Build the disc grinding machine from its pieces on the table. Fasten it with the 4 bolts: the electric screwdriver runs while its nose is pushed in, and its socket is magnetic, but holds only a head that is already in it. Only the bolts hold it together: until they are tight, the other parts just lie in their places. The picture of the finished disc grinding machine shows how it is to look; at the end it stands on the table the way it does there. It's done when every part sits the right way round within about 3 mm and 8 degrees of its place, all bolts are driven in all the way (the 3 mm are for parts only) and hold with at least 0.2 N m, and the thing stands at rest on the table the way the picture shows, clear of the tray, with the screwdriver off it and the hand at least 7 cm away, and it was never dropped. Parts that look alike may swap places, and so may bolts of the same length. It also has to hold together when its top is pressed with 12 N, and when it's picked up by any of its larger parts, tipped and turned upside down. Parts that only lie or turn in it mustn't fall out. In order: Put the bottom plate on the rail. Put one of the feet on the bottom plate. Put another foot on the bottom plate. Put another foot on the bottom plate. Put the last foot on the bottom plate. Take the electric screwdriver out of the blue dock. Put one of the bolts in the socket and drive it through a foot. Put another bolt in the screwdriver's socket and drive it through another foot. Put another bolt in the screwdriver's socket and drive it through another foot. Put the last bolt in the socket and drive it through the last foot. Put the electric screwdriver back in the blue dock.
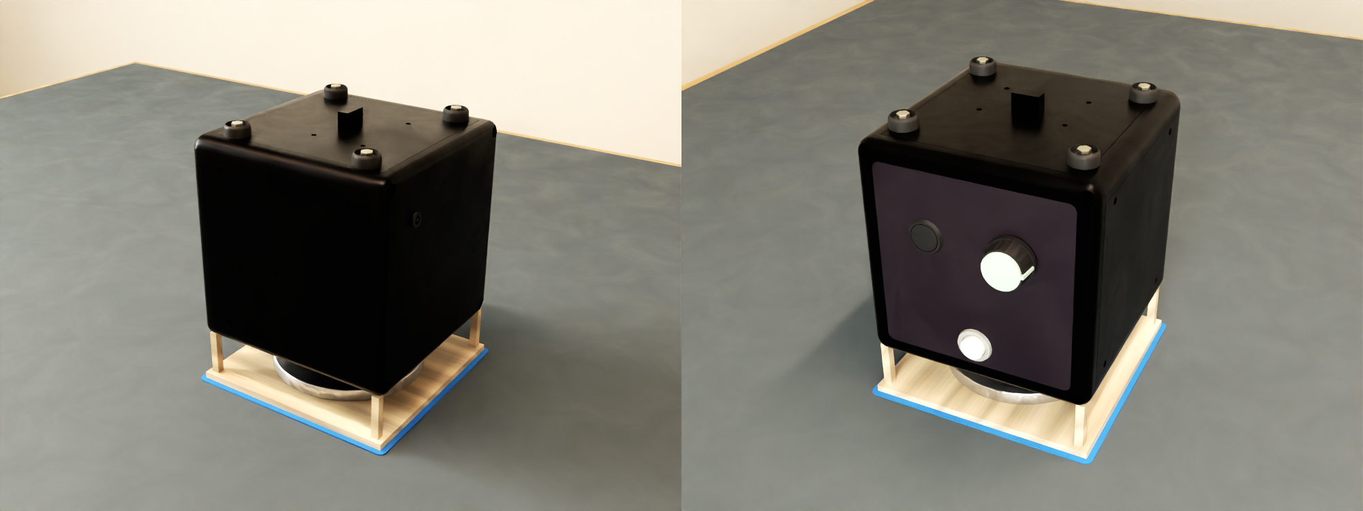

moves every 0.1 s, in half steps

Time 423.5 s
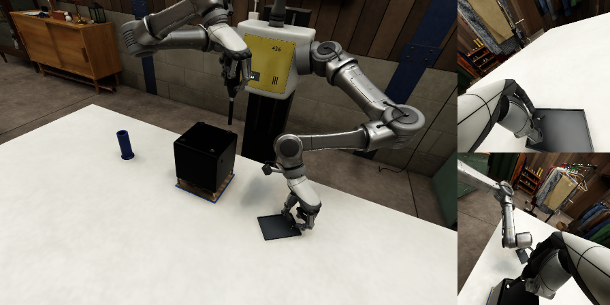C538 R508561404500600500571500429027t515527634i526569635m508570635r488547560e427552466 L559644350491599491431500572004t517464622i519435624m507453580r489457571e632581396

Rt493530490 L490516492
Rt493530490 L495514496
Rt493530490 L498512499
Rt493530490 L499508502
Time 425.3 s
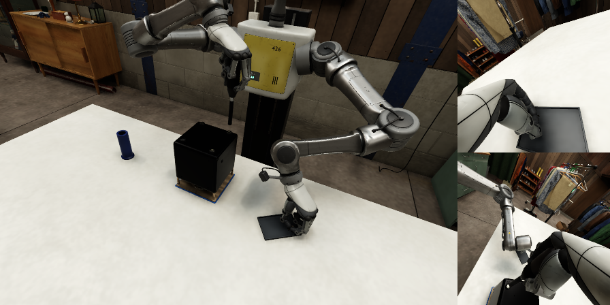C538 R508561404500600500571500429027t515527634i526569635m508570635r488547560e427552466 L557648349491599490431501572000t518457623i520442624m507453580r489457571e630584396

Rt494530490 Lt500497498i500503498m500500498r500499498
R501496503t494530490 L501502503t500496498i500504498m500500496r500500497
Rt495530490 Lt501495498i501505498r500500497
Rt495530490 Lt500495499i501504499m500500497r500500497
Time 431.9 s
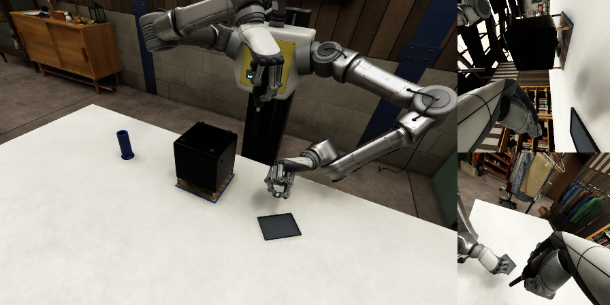C538 R526557380500600502540502409027t515527634i526569635m507570635r488547560e450542451 L544626361469541414592535483000t519456622i520444623m507452570r489454562e657569407

R549544444496544500500t497530490 L470512518467518464500t500496498
R542550452497540501500t497530490 L470510518473514471500t500496498
R536550460497536501500t497530490 L475508516479510477500t500496498
R528544470496528500500t497530490 L482506515487506484500t500496498
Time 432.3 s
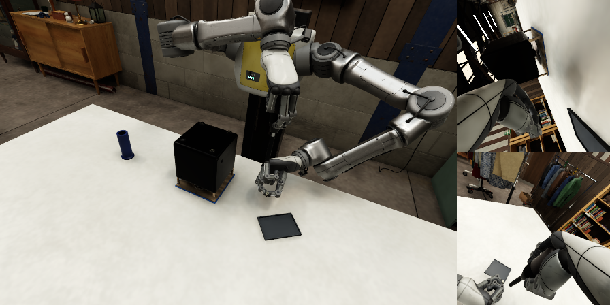C538 R536568368500600502511502401027t515527634i526569635m507570635r488547560e464545444 L538629364467528410594508468000t519456622i520444623m507452570r489454562e651569403

R521538478496520500500t497530490 L488504510495502492500t500496498
R511526487498514499500t497530490 Lt500496499
R507516494498508499500t497530490 L496498505t500496499
R503506499t497530490 Lt500496498
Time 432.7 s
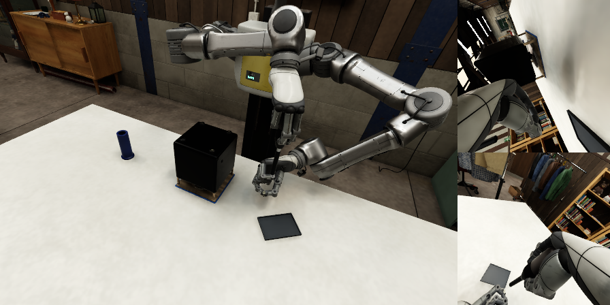C538 R539575364500600500500500400027t515527634i526569635m507570635r488547560e469548442 L536629365467527410594504467000t519456622i520444623m507452570r489454562e649569402

Rt497530490 Lt500496498i500504498
Rt497530490i498487496 Lt500496498
Rt497530490 Lt500496498
Rt497530490 Lt500496498
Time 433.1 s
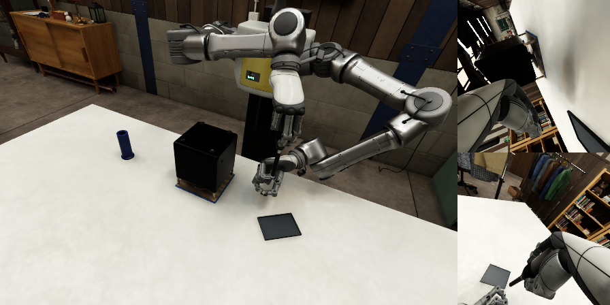C538 R539575364500600500500500400027t515527634i527569635m507570635r488547560e469548442 L536629365467527410594504467000t519456622i520444623m507452570r489454562e649569402

Rt497530490 L499498502498500499500t500496498
Rt497530490 Lt500495499
Rt497530490 Lt500495499
Rt497530490 Lt500496498
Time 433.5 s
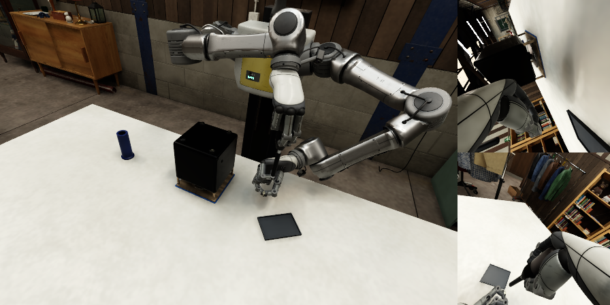C538 R539575364500600500500500400027t515527634i527569635m507570635r488547560e469548442 L536630365467527410594503467000t519455622i520444623m507452570r489454562e649569402

Rt497530490 Lt500496498
Rt497530490 Lt500496498
Rt497530490 Lt500496498
Rt497530491 Lt500496498
Rt497530491 Lt500496498
Rt497530490 Lt500496498
Rt497530490 Lt500496498
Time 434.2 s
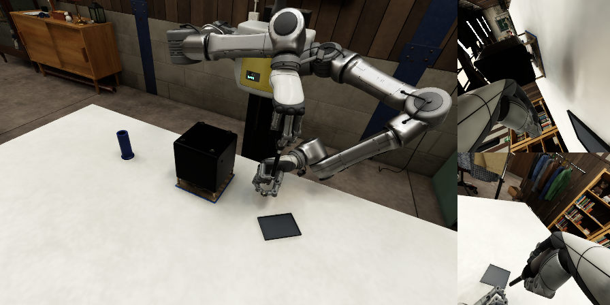C538 R539575364500600500500500400027t515527634i527569635m507570635r488547560e469548442 L536630365467527410594503467000t519456622i520444623m507452570r489454562e649569402

Rt497530490 Lt500496498
Rt497529490 Lt500496498
Rt497529490 Lt499496498
Rt497530490 Lt499496498
Rt497530490 Lt499496498
Rt497530490 Lt499495498
Rt497530490 Lt499495498
Rt497530490 Lt499495498
Rt497530490 Lt499496498
Rt497530490 Lt499496498
Rt497530490 Lt499496498
Rt497530490 Lt499495498
Rt498530490 Lt499495498
Rt498530490 Lt499495498
Rt498530490 Lt499496498
Rt498530490 Lt499496498
Rt498530490 Lt499495498
Rt498530490 Lt499495498
Rt498530490 Lt499495498
Rt498530490 Lt499496498
Rt498530490 Lt499496498
Rt498530490 Lt499495498
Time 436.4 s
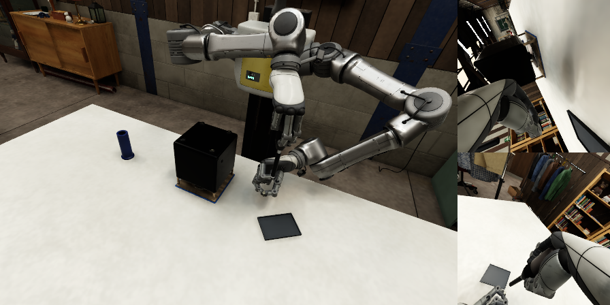C538 R539575364500600500500500400027t515527634i527569635m507570635r488547560e469548442 L536630365467527410594503467000t519456622i520444623m507452570r489454562e649569402

Rt498530490 Lt499495498i501503499
Rt498530490 Lt499495498
Rt498530490 Lt499496498
Rt498530490 Lt499496498
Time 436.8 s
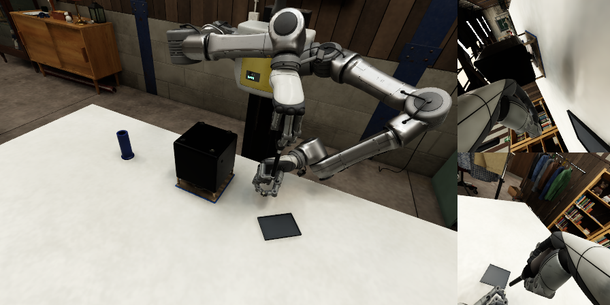C538 R539575364500600500500500400027t515527634i527569635m507570635r488547560e469548442 L536630365467527410594503467000t519456622i520444623m507452570r489454562e649569402

R497498503500502500500t498530490 Lt499496498
R497502503t498530490 Lt499496498
R495508502500504500500t498530490 Lt499496498
R492514504500508500500t498530490 Lt499496498
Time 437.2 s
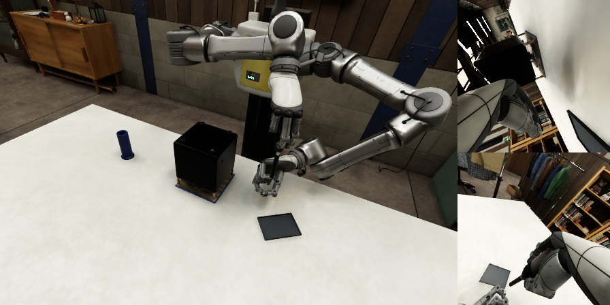C538 R538577363500600500497500400027t515527634i527569635m507570635r488547560e469549442 L536630365467527410594503467000t519456622i520444623m507452570r489454562e649569402

R490522505500510500500t498530490 Lt499496498
R488528504500512500500t498530490 Lt499495498
R489530502500512500500t498530490 Lt499495498
R492528504499510502500t498530490 Lt499496498
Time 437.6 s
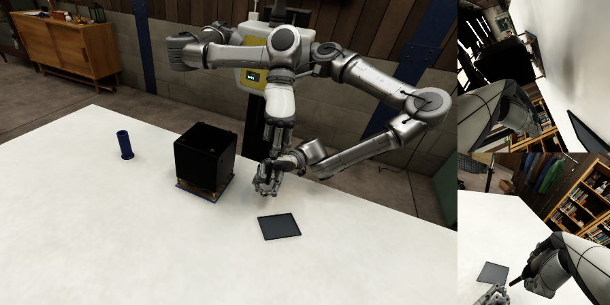C538 R536584363500600500489500401027t515527634i527569635m507570635r488547560e468553442 L536630365467527410594503467000t519456622i520444623m507452570r489454562e649569402

R494524504499508502500t498530490 Lt499496498
R494520504t498530490e500510500 Lt499496498
R497516503500502500500t498530490 Lt499496498e496496499
R497510503t498530490 Lt499496498
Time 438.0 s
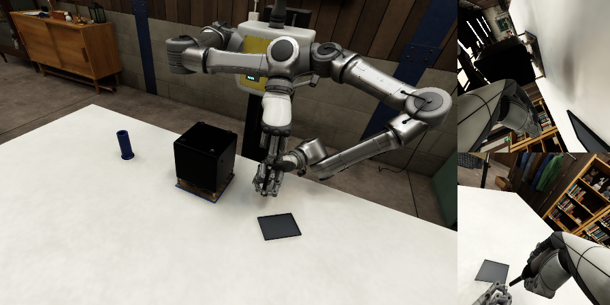C538 R536589363499600500485500401027t515527634i527569635m507570635r488547560e468555442 L536629365467527410594503467000t519456622i520444623m507452570r489454562e649569402

R499504504t499530490 Lt499496498
R499504504t499530490 Lt499496498
R499498502t499530490 Lt499495498
Rt499530490 Lt499495498
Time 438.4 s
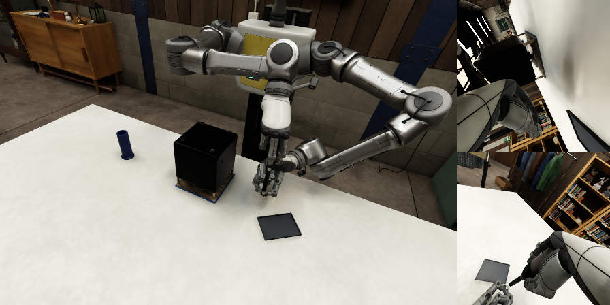C538 R536591363499600500485500401027t515527634i527569635m507570635r488547560e468556442 L536630365467527410594503467000t519456622i520444623m507452570r489454562e649568402

Rt499530490 Lt499496498
Rt499530490 Lt499496498
Rt499530490 Lt499496498
Rt499530490i497486495 Lt499496498
Rt499530490 Lt499496498
Rt499530490 Lt499496498
Rt499530490 Lt499496498
Rt499530490 Lt499496498
Rt499530490 Lt499495498
Rt499530490 Lt499495498
Rt499530490 Lt499496498
Rt499530490 Lt499496498
Rt499530490 Lt499496498
Rt499530490 Lt499496498
Rt499530490 Lt499496498
Rt499530490 Lt499496498
Rt499530490 Lt499495498
Rt499530490 Lt499495498
Rt499530490 Lt499496498
Rt499530490 Lt499496498
Rt499530490 Lt499496498
Rt499530490 Lt499496498
Rt499530490 Lt499496498
Rt499530490 Lt499496498
Rt499530490 Lt499495498
Rt499530490 Lt499495498
Rt499530490m500486495 Lt499496498
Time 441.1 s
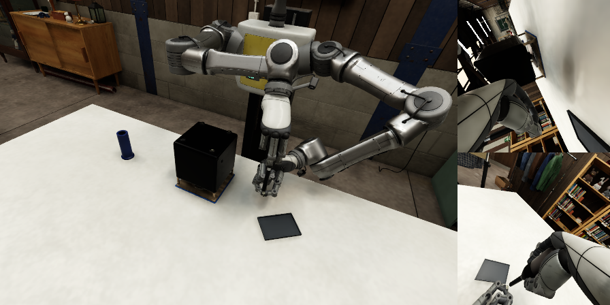C538 R535590363499600500485500401027t515527634i526569635m507570635r488547560e468556442 L536630365467527410594503467000t519455622i520444623m507452570r489454562e649568402

Rt499530490 Lt499496498
Rt499530490 Lt499496498
Rt499530490m499486494 Lt499496498
Rt499530490 Lt499496498
Rt500530490 Lt499496498
Rt500530490 Lt499495498
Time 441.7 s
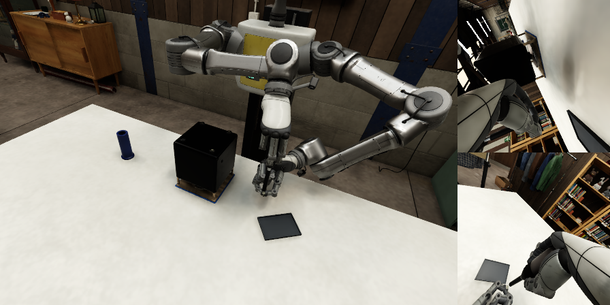C538 R535590363499600500485500401027t515527634i526569635m507570635r488547560e468556442 L536630365467527410594503467000t519455622i520444623m507452570r489454562e649568402

Rt500530490 Lt499495498
R499496504t500530490 Lt499496498
R500498506500502500500t500530490 Lt499496498
R501502509500504500500t500530490 Lt499496498
R503506510500504500500t500530490 Lt499496498
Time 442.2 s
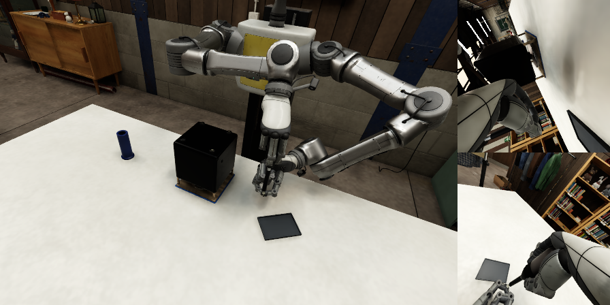C538 R536591364499600500483500401027t515527634i526569635m507570635r488547560e468556442 L536630365467527410594503467000t519456622i520444623m507452570r489454562e649568402

R503506510500504500500t500530490 Lt499496498
R502506507t500530490 L499496504t499496498
R500502504t500530490 Lt499495498
Rt500530490 Lt499495498
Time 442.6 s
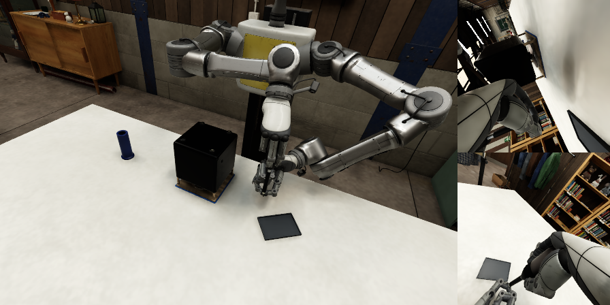C538 R536593365499600500482500402027t515527634i526569635m507570635r488547560e468557441 L536629365467527410594503467000t519455622i520444623m507452570r489454562e649568402

Rt500530490 Lt499496498
Rt500530490 Lt499496498
Rt500530490 Lt499496498
Rt500530490 Lt499496498
Rt500530490 Lt499496498
Rt500530490 Lt499495498
Rt500530490 Lt499495498
Rt500530490 Lt499496498
Rt500530490 Lt499496498
Rt500530490 Lt499496498
Rt500530490 Lt499496498
Rt500530490 Lt499495498
Rt501530490 Lt499495498
Rt501530490 Lt499496498
Rt501530490 Lt499496498
Rt501530490 Lt499496498
Rt501530490 Lt499496498
Rt501530490 Lt499496498
Rt501530490 Lt499495498
Rt501530490 Lt499495498
Rt501530490 Lt499495498
Rt501530490 Lt499496498
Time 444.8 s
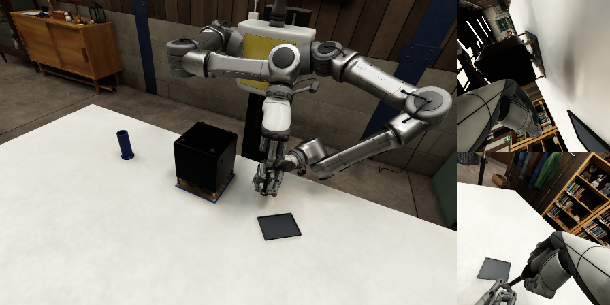C538 R536593365499600500482500402027t515527634i526569635m507570635r488547560e468557441 L536629365467527410594503467000t519455622i520444623m507452570r489454562e649568402

Rt501530490 Lt499496498
Rt501530490 Lt499496498
R499498504t501530490 Lt499496498
Rt501530490 Lt499496498
R499498502t501530490 Lt499495498
R499498502t501530490 Lt499495498
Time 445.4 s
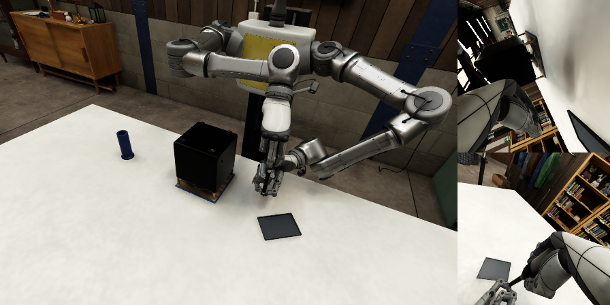C538 R536594365499600500482500402027t515527634i526569635m507570635r488547560e468557441 L536629365467527410594503467000t519455622i520444623m507452570r489454562e649568402

R499498502t501530490 Lt499496498
R499498502t501530490 Lt499496498
Rt501530490i497487496 Lt499496498
Rt501530490 Lt499495498
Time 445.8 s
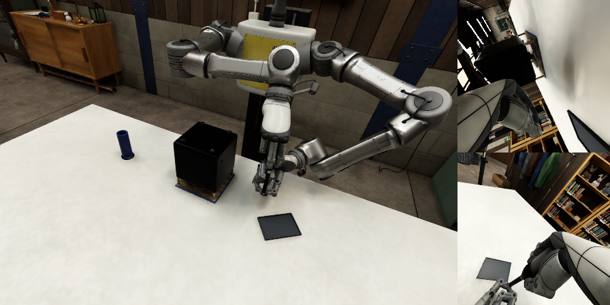C538 R536594364499600501482500402027t515527634i526569635m507570635r488547560e468558441 L536629365467527410594503467000t519455622i520444623m507452570r489454562e649568402

Rt501530490 Lt499495498
R499496502498500499500t501530490 Lt499496498
R499496504t501530490 Lt499496498
R500496506500502500500t501530490 Lt499496498
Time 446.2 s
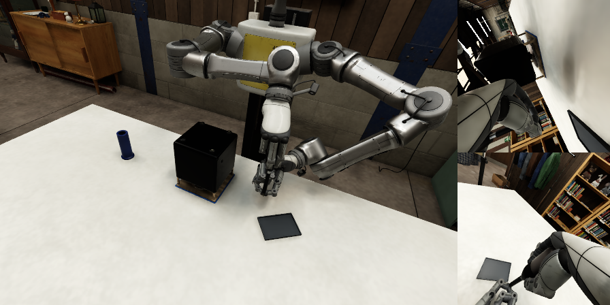C538 R536594364499600500482500402027t515527634i526570635m507570635r488547560e468558441 L536629365467527410594503467000t519456622i520444624m507452570r489454562e649568402

R500496506500508500500t501530490 Lt499495498
R499496504498512499500t501530490 Lt499495498
R497496503498512499500t501530490 Lt499495498
R497496503500510500500t501530490 Lt499495497i500503498
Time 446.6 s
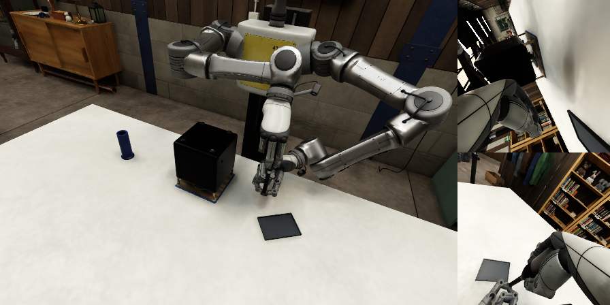C538 R536594365500600500475500403027t515527634i526570635m507570635r488547560e469558441 L536629365467527410594503467000t519455622i520444624m507452570r489454562e649568402

Rt501530490 Lt499495498
Rt501530490 Lt499495498
R499496502499494502500t502530490 Lt499496498
R501496503499488502500t502530490 Lt499496498
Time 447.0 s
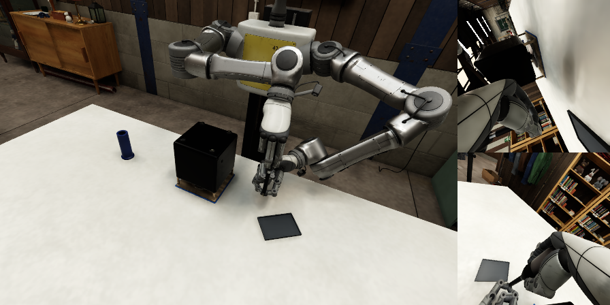C538 R536594365499600500475500403027t515527634i526570635m507570635r488547560e470558441 L536629365467527410594503467000t519455622i520444623m507452570r489454562e649568402

R500496504500488500500t502530490 Lt499496498
R500496506500488500500t502530490 Lt499496498
R498496506500486500500t502530490 Lt499496498
R498498506500486500500t502530490 Lt499496498
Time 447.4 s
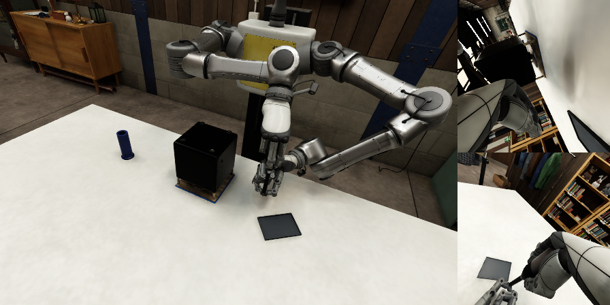C538 R536594365499600500484500401027t515527634i526570635m507570635r488547560e468558442 L536629365467527410594503467000t519455622i520444623m507452570r489454562e649568402

R497496503500488500500t502530490 Lt499496498
R497496501500488500500t502530490 Lt499496498
Rt502530490 Lt499496498
R499496502500500500500t502530490 Lt499495498
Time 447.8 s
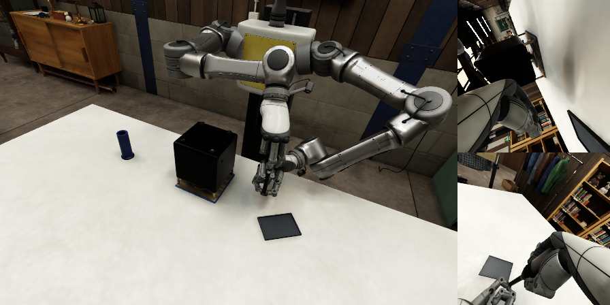C538 R536594365499600500492500400027t515527634i526570635m507570635r488547560e466559442 L536629365467527410594503467000t519456622i520444623m507452570r489454562e649568402

R499496502498508499500t502530490 Lt499495498
R499496502498512499500t502530490 Lt499495498
R499492504500508500500t502530490 Lt499495498
R499488504500504500500t502530490 Lt499495498
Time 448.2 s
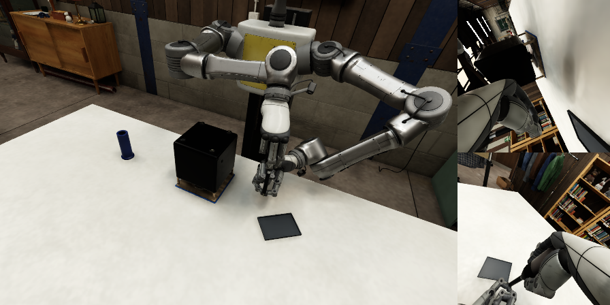C538 R536594365499600500486500401027t515527634i526570635m507570635r488547560e467559442 L536629365467527409594503467000t519455622i520444623m507452570r489454562e649568402

R500480504t502530490 Lt499496498
R500470504t502530490 Lt499496498
R500464504t502530490 Lt499495498
R499466504t502530490 Lt499495498
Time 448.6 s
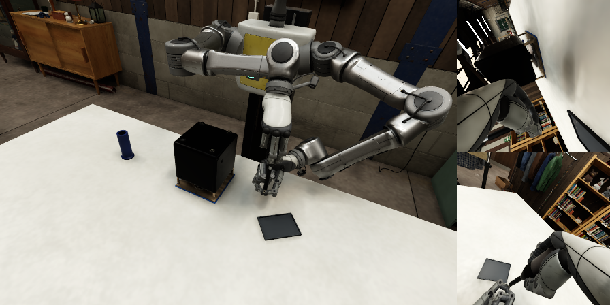C538 R536589365499600500486500401027t515527634i526570635m507570635r488547560e468556442 L536629365467527410594503467000t519455622i520444623m507452570r489454562e649568402

R499478504t502530490 L499498502t500496499
R499488504t502530490 Li500503499
Rt502530490
Rt502530490 Lt500496498i501504498
Rt502530490 Lt500496498
Rt502530490 Lt500496498
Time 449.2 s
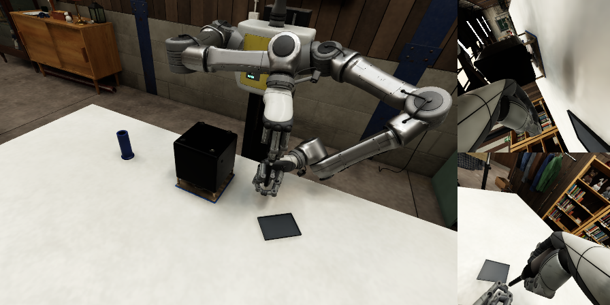C538 R536587365499600500486500401027t515527634i526570635m507570635r488547560e468555442 L536629365467527410594503467000t519454622i520444623m507452570r489454562e649568402

Rt502530490 Lt500496499
Rt502530490 Lt500496499
Rt502530490 Lt500496499
Rt502530490
Rt502530490
Rt502530490
Rt502530490
Rt502530490
Rt502530490
Rt502530490
Rt502530490
Rt502530490
Rt502530490
Rt502530490
Rt502530490
Rt502530490m499485494
Rt502530490
Rt502530490
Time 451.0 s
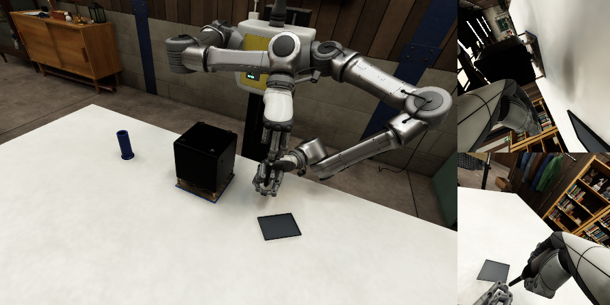C538 R536587365499600500486500401027t515527634i526570635m507570635r488547560e468555442 L536629365467527410594503467000t519454622i520444623m507452570r489454562e649568402

Rt502530490
Rt502530490
Rt502530490
Rt502530490
Rt502530490
Rt502530490
Rt502530490
Rt502530490
Rt502530490
Rt502530490
Rt502530490
Rt502530490
Rt502530490
Rt502530490
Rt501530490
Rt501530490
Rt501530490
Rt501530490
Rt501530490
Rt501530490
R499494504t501530490 L501496503502500501500t500498499
R496486505t501530490 L504492501505498504500t499505500i499495500m500500502r500501503
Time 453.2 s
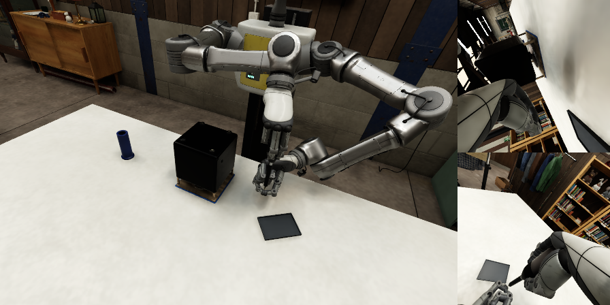C538 R536587365499600500486500401027t515527634i526570635m507570635r488547560e468555442 L537629365467528410594504467000t519454622i520444623m507452570r489454562e649568402

R491474507500498500500t501530490 L509486499510492508500t497517501i498484501m499500505r500501506
R482458513500496500500t501530490 L517476496520484516500t497518501i497480500r500501506
R472444517500494500500t501530490 L524468492528478521500t497518500i498483500m500502505r500501506
R457430522500492500500t501530490 L529462490535470526500m500500506r500501504
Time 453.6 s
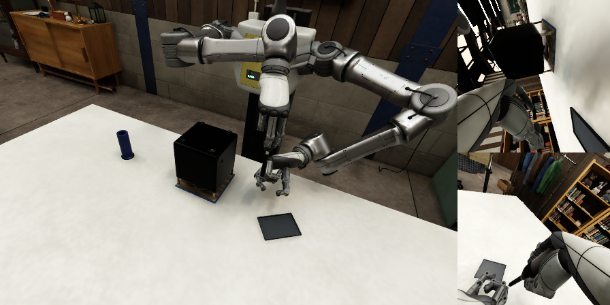C538 R532577367499600500489500401027t515527634i526570635m507570635r488547560e464551443 L542625363475540412596521482019t516474622i517423623m507454576r489456569e653567404

R446426525500492500500t501530490e454462519 L531460486540464530500m500500505r500501503e519480511
R437428526500492500500t501530490 L532460484540462530500
R430432527500492500500t501530490 L532460484538460529500
R425440530502492501500t501530490 L532460484539460527500
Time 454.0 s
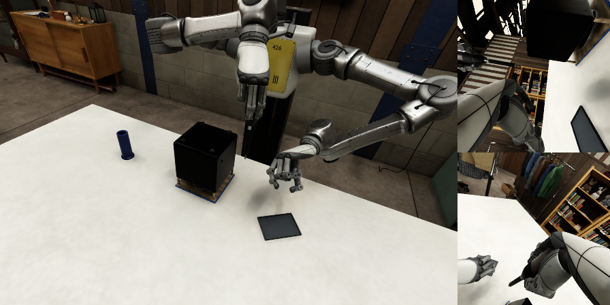C538 R518563373499600499495499400027t515527634i526570635m507570635r488547560e453544449 L549618359488563423589542520024t515477622i517421623m507453580r489457571e658562407

R422446531502492501500t501530490 L531460486539458527500
R418454531500492500500t501530490 L531462486538458525500e503466503
R418464531500490500500t501530490 L531464486539458521500
R418474531502492501500t501530490i498487496 L529464485540458519500
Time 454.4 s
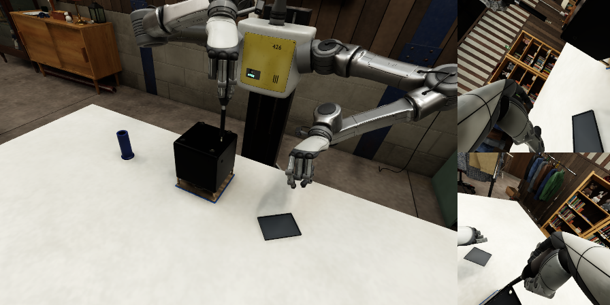C538 R500555379499600499502499400027t515527634i526570635m507570635r488547560e439541457 L556611356496582444568544559024t515478622i517421623m507453580r489457571e660554409

R418484531502492501500t501530490 L529466485538458518500
R419496529500492500500t501530490 L528466483539456517500
R419508527500494500500t501530490e448516549 L526468482540456513500
R426516526503496499500t501530490 L528470483540456508500e481458495
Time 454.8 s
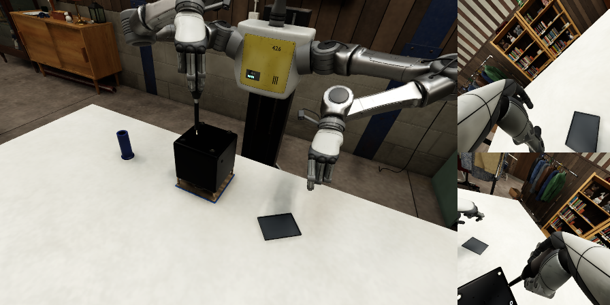C538 R482556385499600499507499400027t515527634i526570635m507570635r488547560e427544468 L563605353499596471539527588024t515478622i517421623m507453580r489457571e659547410

R438520522t501530490 L527470485540458507500
R456522515t501530490 L525470486537462505500
R471524510t501530490 L519478488531468503500
R485516507t501530490 L514484490522478500500
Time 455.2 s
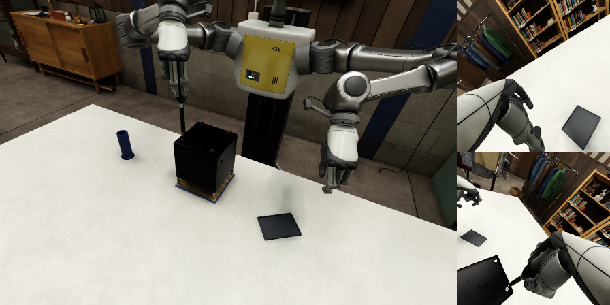C538 R474561388500600500508500400027t515527634i526570635m507570635r488547560e420548475 L567601351500600496513504599024t515478622i517421623m507453580r489457571e656539409

R492506504t501530490 L508488495511488498500
R497500503t501530490
Rt501530490 L499494502500498500500
Rt501530490
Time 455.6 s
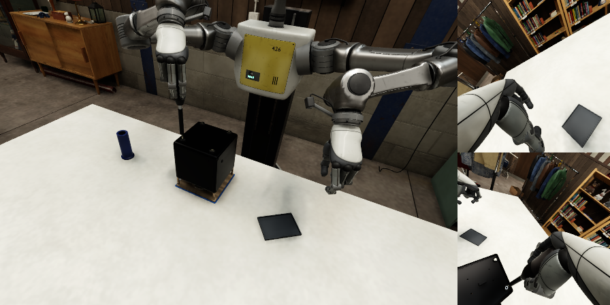C538 R473562388499600500508500400027t515527634i526570635m507570635r488547560e419549475 L568600351500600500510500600024t515478622i517421623m507453580r489457571e655538408

Rt501530490
Rt501530490
Rt501530490
Rt501530490
Rt501530490
Rt501530490
Rt501530490
Rt501530490
Rt501530490
Rt501530490
Rt501530490
Rt501530490
Rt501530490
Rt501530490
Rt501530490
Rt501530490
Rt501530490
Rt500530490
Rt500530490
R500500506t500530490
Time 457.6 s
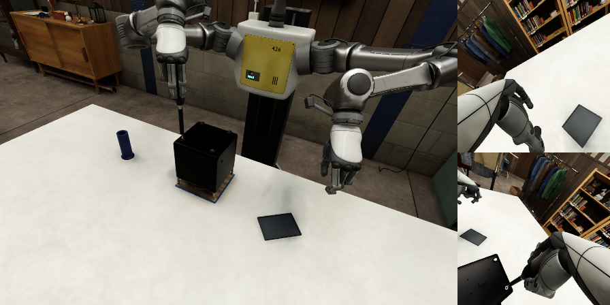C538 R473562388499600500508500400027t515527634i526570635m507570635r488547560e419549475 L568600350500600500510500600024t515478622i517421623m507453580r489457571e655538408

R499504508t500530490
R499504508t500530490
R499502508t500530490
R499500508t500530490
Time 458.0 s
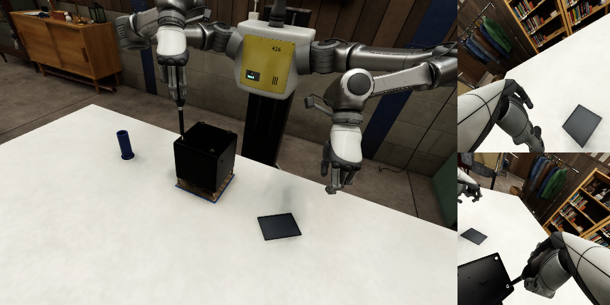C538 R473563389500600500508500400027t515527634i526570635m507570635r488547560e418550476 L568600350500600500510500600024t515478622i517421623m507453580r489457571e655538408

Rt500530490
Rt500530490
Rt500530490
Rt500530490
Rt500530490
Rt500530490
Rt500530490
Rt500530490
Rt500530490
Rt500530490
Rt500530490
Rt500530490
Rt500530490
Rt500530490
Rt500530490
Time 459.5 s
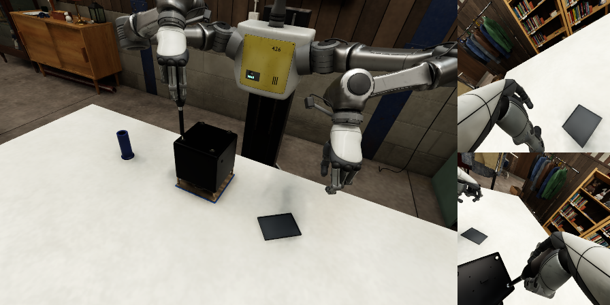C538 R473564389500600500508500400027t515527634i526570635m507570635r488547560e418550476 L568600350500600500510500600024t515478622i517421623m507453580r489457571e655538408

Rt500530490
Rt500530490
Rt500530490
Rt500530490
Rt500530490
Rt500530490
Rt500530490
Rt500530490
Rt500530490
Rt500530490
R499498502t500530490
Rt500530490
R501500503t500530490
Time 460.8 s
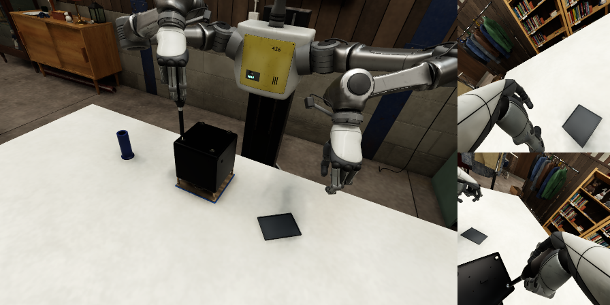C538 R473564389500600500508500400027t515527634i526570635m507570635r488547560e418550476 L568600350500600500510500600024t515478622i517421623m507453580r489457571e655538408

R501502503t500530490
R499502504t500530490
R499500504t500530490
Rt500530490
